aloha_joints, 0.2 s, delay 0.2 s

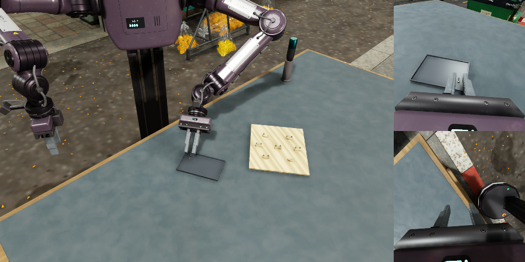R joints 114 54 -124 94 -75 13 38, 504 -331 155, 0 0 -100, -100 0 0, 44. L joints 71 49 -125 114 21 -40 -102, 494 81 33, 73 -37 -58, -45 -89 0, 15. Torso joints 698. Base. Camera 1271 -79 772, -75 18 -64, 24 97 -1
[1.235, 0.856, -2.181, 1.981, 0.365, -0.697, -1.778, 0.14, 1.993, 0.938, -2.166, 1.638, -1.302, 0.227, 0.659, 0.40, 0.698, 0.000, 0.000, 0.000]

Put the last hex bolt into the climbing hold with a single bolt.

[1.197, 0.858, -2.152, 1.966, 0.367, -0.682, -1.797, 0.14, 1.993, 0.938, -2.166, 1.638, -1.302, 0.227, 0.659, 0.40, 0.699, 0.000, 0.000, 0.000]
